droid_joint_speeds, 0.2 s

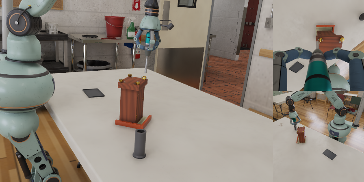R joints 36 32 80 0 66 133, 449 -337 324, -5 0 -100, -98 -18 5, 28, tips 0 -25 132, 19 10 131, -18 9 131. Torso joints 321. Base. Camera -193 -1315 494, 50 82 -29, 86 -51 6

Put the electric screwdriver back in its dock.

[0.00, 0.00, 0.00, 0.00, 0.00, 0.00, 0.91, 0.000, 0.000, 0.000, 0.000, 0.000, 0.000, -0.006, 0.000, 0.001, 0.000, 0.000, 0.000, 0.00]
